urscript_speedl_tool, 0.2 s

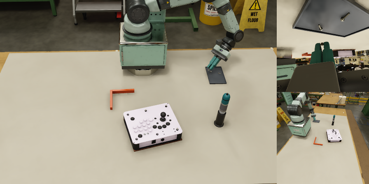R 412 1117 1348, -58 68 -46, 67 7 -74, 6. Camera 1168, 0 70 72, 100 0 0

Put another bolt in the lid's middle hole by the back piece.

speedl(in_tool([-0.152, 0.110, 0.093, 0.42, 0.46, -0.14]), a=5)
rq_move(255)
